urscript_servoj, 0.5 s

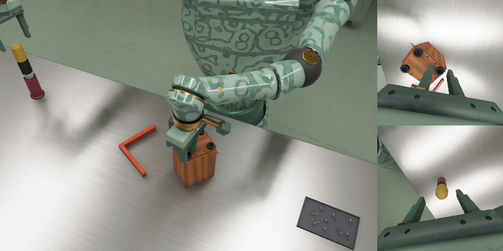R joints 80 115 -70 86 141 -111 -49, 251 -672 227, 6 10 -99, 85 -52 0, 76. L joints 93 -14 -76 51 115 -121 -9, 534 -108 164, 0 1 -100, 91 -42 0, 34. Torso joints 259. Base. Camera 1066 -32 933, -62 -9 -78, -14 99 0
servoj([1.4012, 2.0028, -1.2267, 1.5046, 2.4670, -1.9292, -0.8626]) # right
rq_move(80) # right
servoj([1.6194, -0.2520, -1.3192, 0.8987, 2.0029, -2.1105, -0.1655]) # left
rq_move(177) # left
set_torso([0.259])
set_base([0.000, 0.000, 0.0000])

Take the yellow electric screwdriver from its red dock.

servoj([1.4239, 1.9939, -1.3640, 1.5475, 2.3620, -1.7284, -0.7511]) # right
servoj([1.6901, -0.0849, -1.2990, 1.0807, 2.1626, -2.2274, -0.0847]) # left
